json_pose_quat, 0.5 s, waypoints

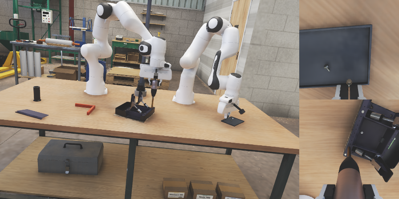R 425 94 212, 2 0 -100, -2 -100 0, 37. L 405 597 37, 0 0 -100, 64 -77 0, 2. Camera 1781 46 527, -95 2 -30, -1 99 10
{"right": {"position": [0.425, 0.094, 0.212], "rotation": [0.000, 1.000, -0.008, 0.010], "gripper": 0.037}, "left": {"position": [0.405, 0.597, 0.037], "rotation": [0.000, -0.940, -0.342, 0.000], "gripper": 0.002}}

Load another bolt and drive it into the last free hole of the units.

{"right": {"position": [0.430, 0.091, 0.263], "rotation": [-0.103, 0.995, -0.008, 0.009], "gripper": 0.027}, "left": {"position": [0.411, 0.548, 0.069], "rotation": [-0.040, -0.814, -0.578, 0.027], "gripper": 0.004}}
